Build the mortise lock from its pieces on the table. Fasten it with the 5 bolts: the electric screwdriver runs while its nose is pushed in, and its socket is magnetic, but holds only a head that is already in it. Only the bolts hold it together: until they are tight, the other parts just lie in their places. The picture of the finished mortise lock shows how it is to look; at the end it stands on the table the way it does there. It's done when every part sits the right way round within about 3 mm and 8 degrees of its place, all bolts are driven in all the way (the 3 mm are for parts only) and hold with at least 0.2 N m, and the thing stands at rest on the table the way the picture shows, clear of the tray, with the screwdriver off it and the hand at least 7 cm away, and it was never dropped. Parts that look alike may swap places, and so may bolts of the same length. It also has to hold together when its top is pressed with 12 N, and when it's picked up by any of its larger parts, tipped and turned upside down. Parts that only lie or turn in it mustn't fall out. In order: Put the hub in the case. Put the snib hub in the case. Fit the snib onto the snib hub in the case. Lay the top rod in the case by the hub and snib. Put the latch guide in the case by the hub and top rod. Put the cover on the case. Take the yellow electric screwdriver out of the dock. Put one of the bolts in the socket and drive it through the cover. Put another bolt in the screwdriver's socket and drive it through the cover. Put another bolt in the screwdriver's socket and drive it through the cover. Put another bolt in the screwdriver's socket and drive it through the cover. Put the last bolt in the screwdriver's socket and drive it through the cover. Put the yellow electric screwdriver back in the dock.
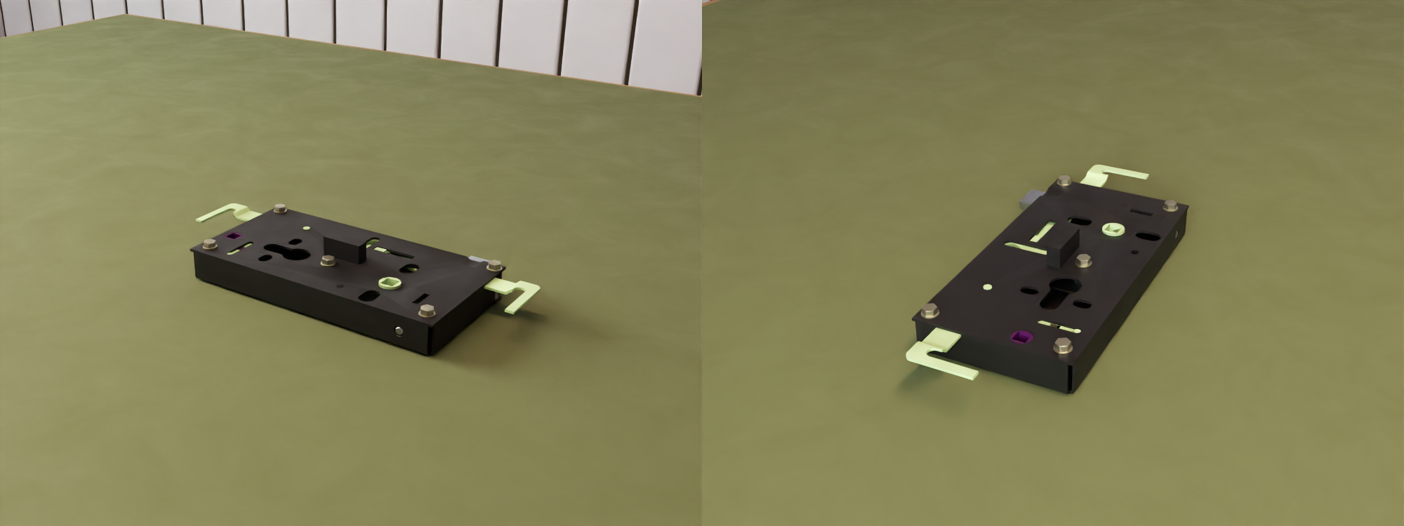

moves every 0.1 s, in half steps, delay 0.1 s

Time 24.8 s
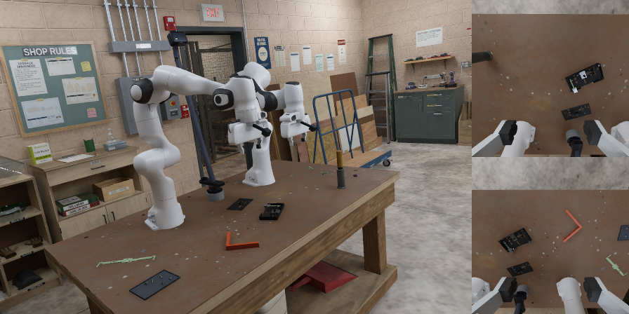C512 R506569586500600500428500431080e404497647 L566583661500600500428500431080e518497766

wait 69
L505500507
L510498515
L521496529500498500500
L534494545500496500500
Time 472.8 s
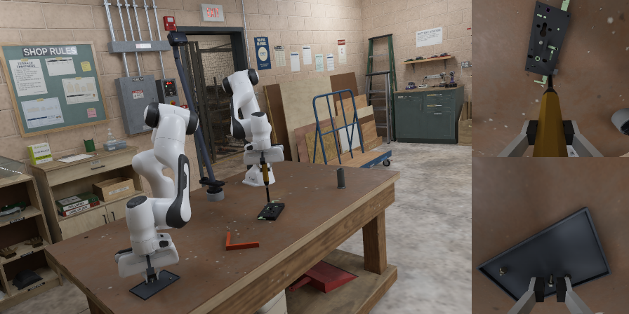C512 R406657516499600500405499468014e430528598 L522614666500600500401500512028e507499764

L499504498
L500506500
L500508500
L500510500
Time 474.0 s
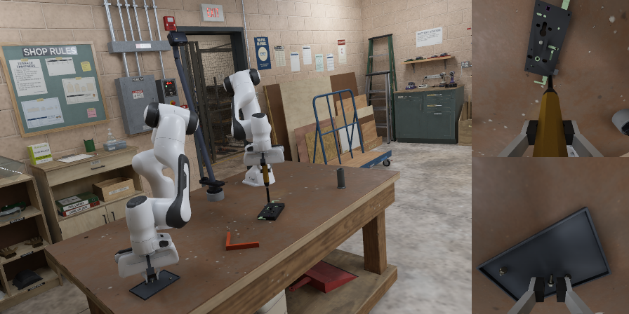C512 R406657516499600500405499468014e430528598 L522615665500600501401500512028e509499763

hold
L498510501
hold
hold
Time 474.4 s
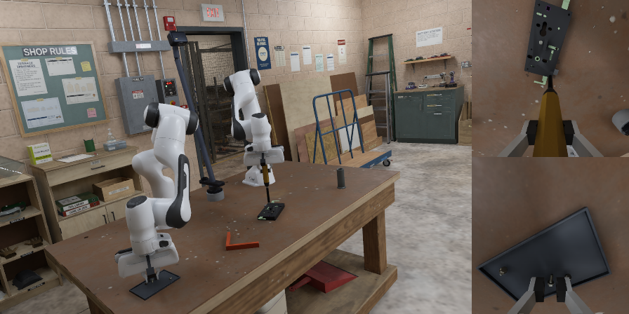C512 R406657516499600500405499468014e430528598 L522615665501600501401500512028e509499762

L501510502
hold
hold
L498510501
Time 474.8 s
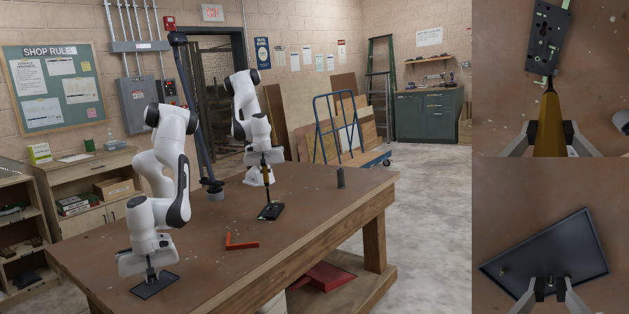C512 R406657516499600500405499468014e430528598 L522615665500600501401500512028e510499762

L498512501
hold
L501512502
hold
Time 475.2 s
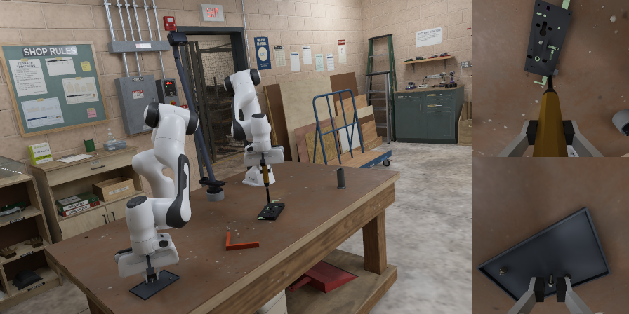C512 R406657516499600500405499468014e430528598 L522615665500600501401500512028e510499762

hold
hold
hold
hold
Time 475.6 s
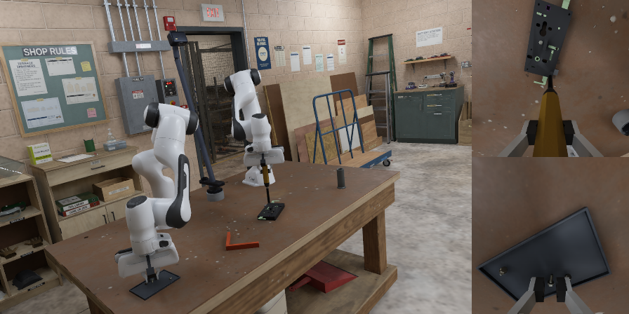C512 R406657516499600500405499468014e430528598 L522616665500600501401500512028e510499762

hold
hold
hold
hold
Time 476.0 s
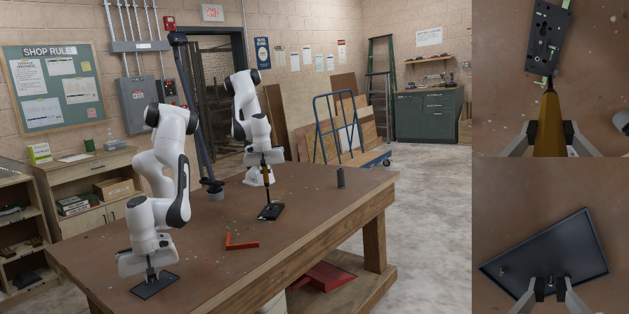C512 R406657516499600500405499468014e430528598 L522616665500600501401500512028e510499762

hold
hold
hold
hold
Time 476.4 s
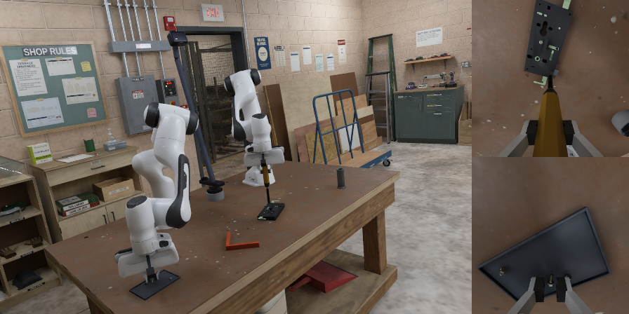C512 R406657516499600500405499468014e430528598 L522616665500600501401500512028e510499762

hold
hold
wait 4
L498508501498498501500
L500506503
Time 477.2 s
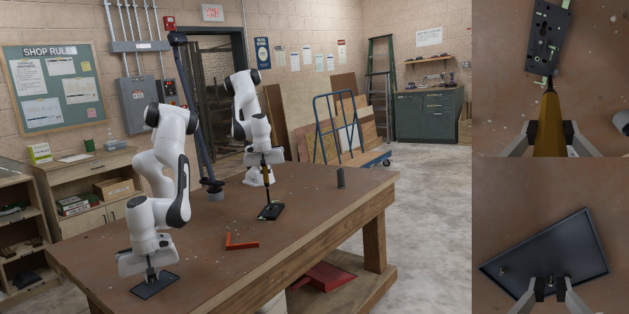C512 R406657516499600500405499468014e430528598 L522616665500600501401500511028e510499762

L500502503498496501500
L501500502498494501500
L498500501498494501500
L498498501
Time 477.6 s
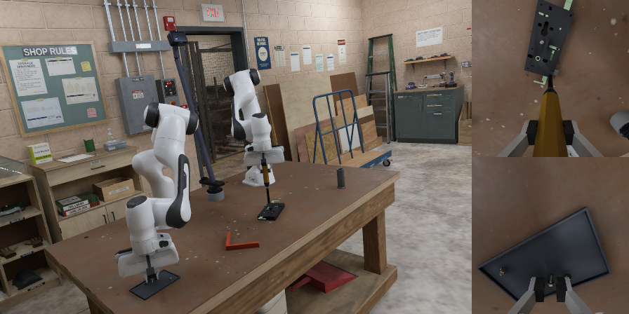C512 R406657516499600500405499468014e430528598 L522615665500600501400500508028e509499763

L498496501500498500500
L500494500
L500490500
L500488500
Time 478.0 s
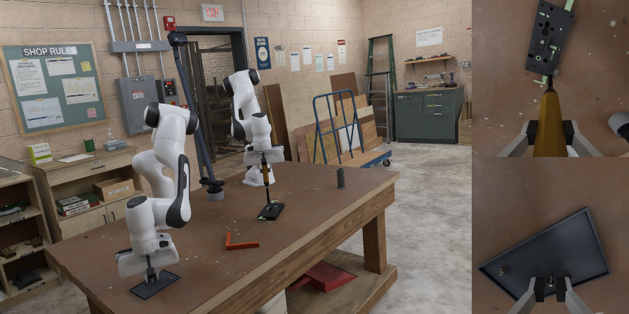C512 R406657516499600500405499468014e430528598 L522614666500600500400500507028e508499764

hold
hold
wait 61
R500502500500500500497
R502506499500500500496
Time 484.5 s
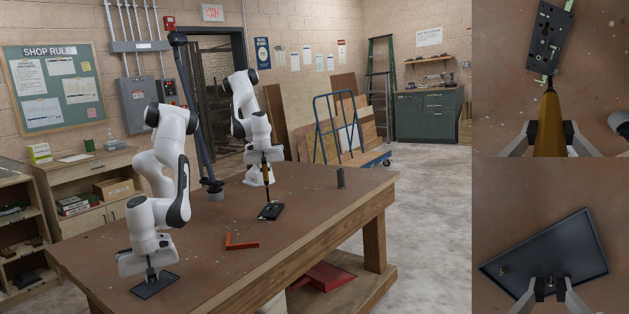C512 R406657516499600500405499468014e430528598 L522613666500600501400500507028e507499764

R500510497500498500508
R500512497
R500510500
R501506502500500500497
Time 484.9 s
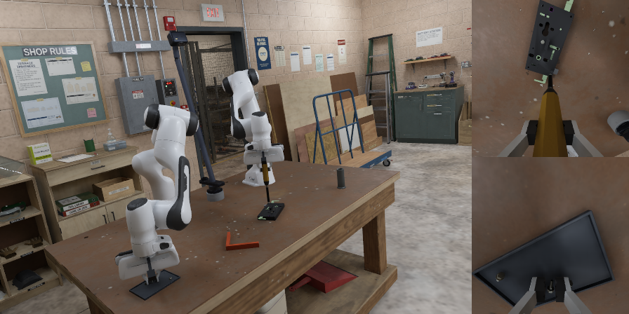C512 R406660516499600500406499467012e430529597 L522613666500600501400500507028e507499764

R500502500e504504499
R498502501
hold
R498500504
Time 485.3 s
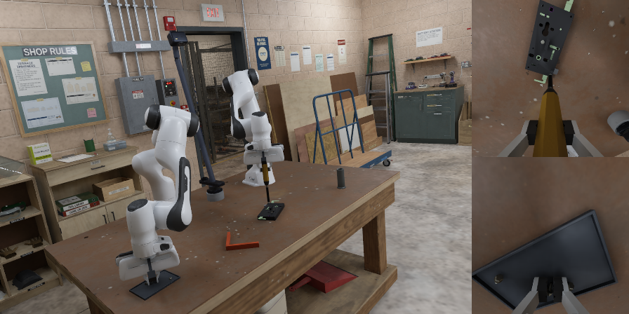C512 R406660516499600500406499467007e431530597 L522613666500600501400500507028e507499764

R499500506
R499500506
hold
R498502501
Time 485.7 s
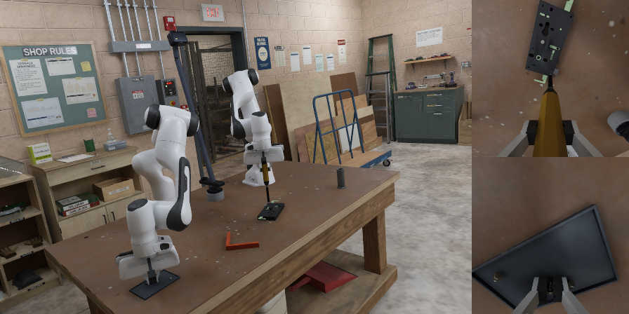C512 R406660517499600500406499467007e430529597 L522613666500600501400500507028e507499764

hold
hold
hold
R500502500
hold
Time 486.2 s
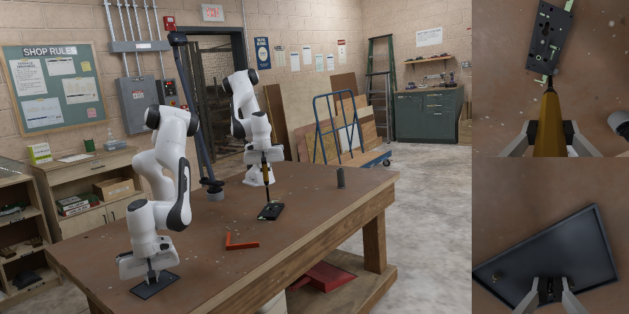C512 R405660517499600500406499467007e430529597 L522613666500600501400500507028e507499764

R500500500
hold
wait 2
R500500500500500500497
hold
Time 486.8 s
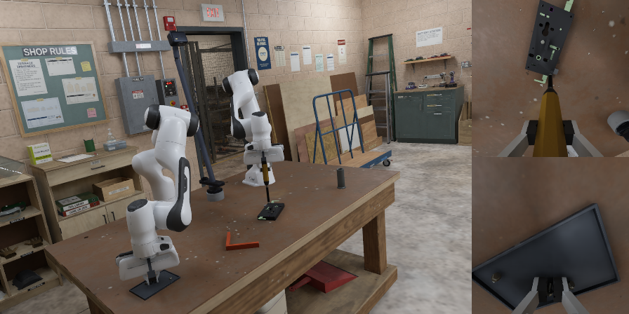C512 R405660517499600500406499467007e430529597 L522613666500600501400500507028e507499764

hold
hold
hold
hold
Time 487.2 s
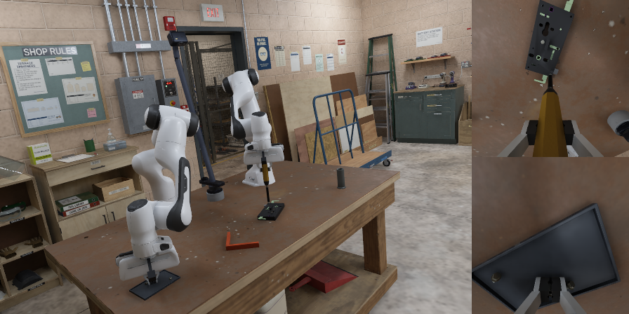C512 R405660517499600500406499467003e430529597 L522613666500600501400500507028e507499764

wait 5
L500496500
R500496500 L500492500
R500488500 L499486498499500498500
R503480500 L499476496
R506476505503502498500 L496466488
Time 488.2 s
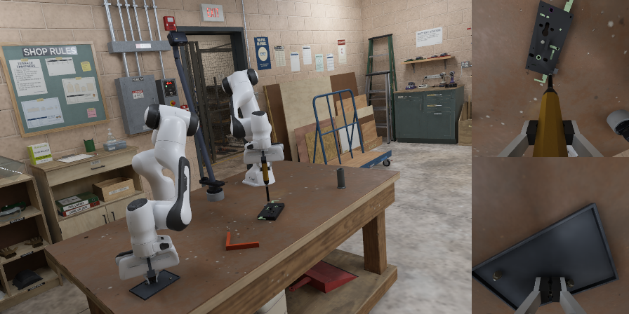C512 R405659517499600500406499467003e430528598 L522612665500600500400500507028e505499766

R515470514507506495500 L490458475
R527464525510508493500 L481452459
R542464539518512490500 L475450444e520498476
R556466551524516488500 L471452430
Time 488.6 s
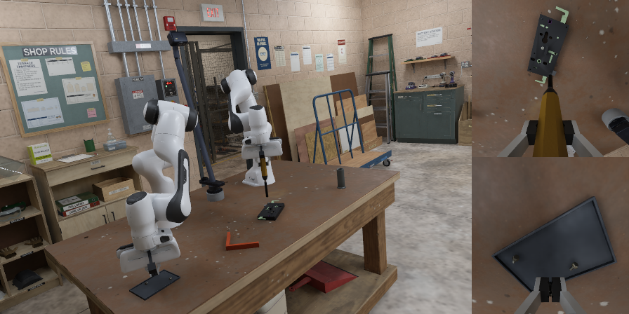C512 R410652521504600505404505472003e429522603 L519603659501600500400501507028e506499764

R566468563528518485500 L465456419
R575470572533520484500e494472533 L461454413
R576470574536522485500 L461452410e661522419
R577472575537522486500 L464458408
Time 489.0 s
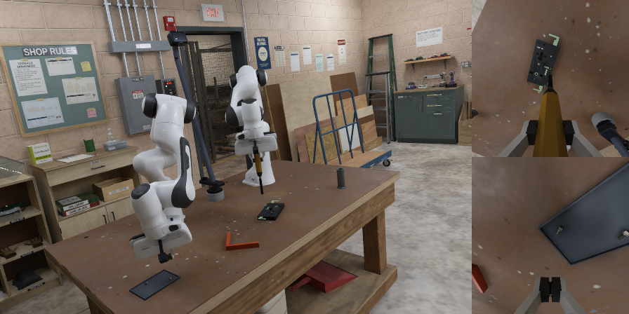C512 R424645535516596524403519489003e427516610 L511593642501600501400501507028e532501751

R577474575538520488500 L461470410500502503500
R581478577540518487500 L461472410
R580480576541520488500 L461474410
R580480576542520490500 L463482416
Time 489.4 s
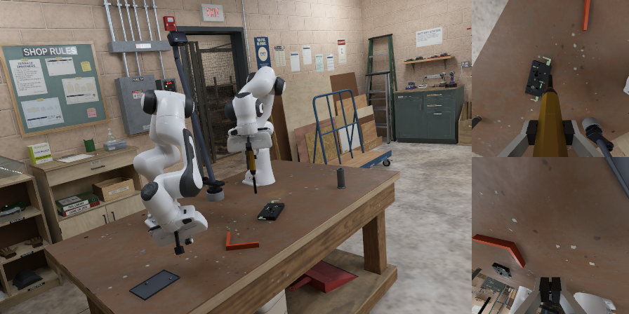C512 R441640551530584545405528510003e425513614 L504585622500600501400500507028e543512731

R581482577542518490500 L468492430
R578484577541516493500 L475500447
R577486575541514493500e522510499 L483506465
R579488574543514492500 L489508481
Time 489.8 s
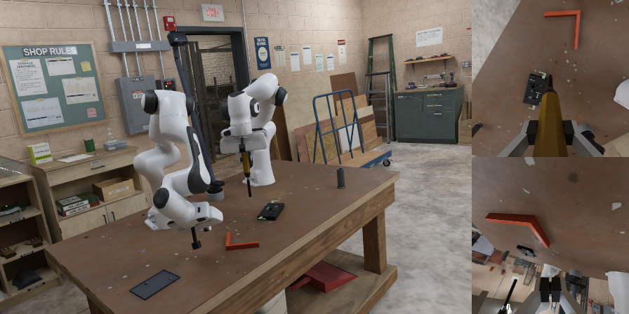C512 R458636567541567562409527531003e427513615 L498585609500600501400500507028e540521720

R579492574544514493500 L493508493
R579496574544512496500 L497504500
R577500575544510496500
R577502575544508496500
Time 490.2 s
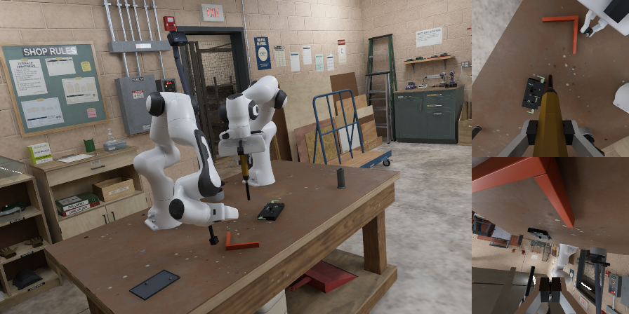C512 R474635583549544575413517547003e433517613 L497587607500600500400500507028e540522719

R575502572544508496500 L500498500
R572500567539506497500
R561500560530506498500
R550496550520504498500e523514506
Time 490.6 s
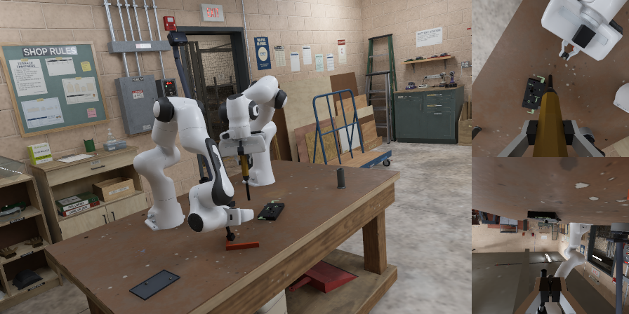C512 R490635598553520582416504554003e439522612 L497587607500600500400500507028e540522719

R535496539513502498500
R522496528
R511496516503502500500
R506496508
